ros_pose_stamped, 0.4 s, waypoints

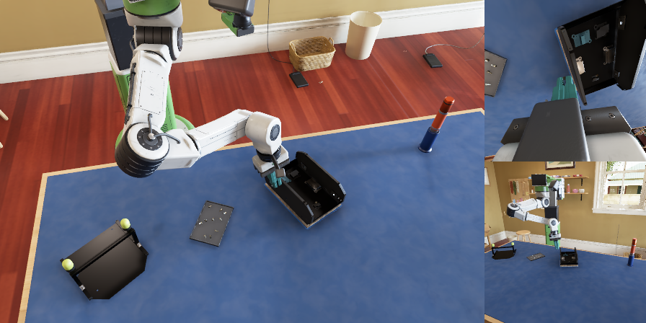R 657 201 874, 11 16 -98, -2 99 16, 5. Base. Camera 1274 -228 1819, -59 30 -75, 45 89 0
pose: {position: {x: 0.6565, y: 0.2008, z: 0.8738}, orientation: {x: -0.007, y: 0.995, z: 0.082, w: 0.056}}
gripper: {position: 0.0046}
base: {forward: 0.0000, left: 0.0000, turn_left: 0.000}

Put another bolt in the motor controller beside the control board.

pose: {position: {x: 0.6542, y: 0.2317, z: 0.8839}, orientation: {x: -0.247, y: 0.961, z: 0.015, w: 0.121}}
gripper: {position: 0.0000}
